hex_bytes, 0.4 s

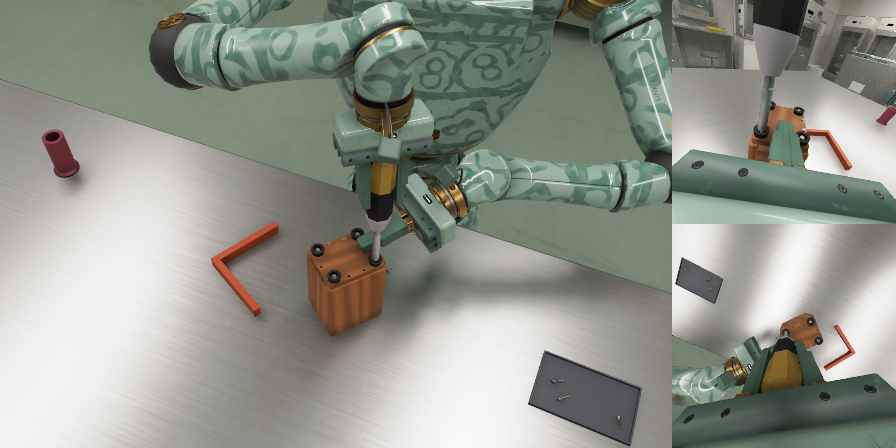R 60 637 565, 3 99 -13, -97 0 -25, 33. L 48 776 593, -87 21 -45, -45 2 89, 0. Base. Camera 933, 0 78 63, 100 0 0

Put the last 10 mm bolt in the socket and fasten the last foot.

7FA8107FF800800800FFF800800800800800800FFF800800800
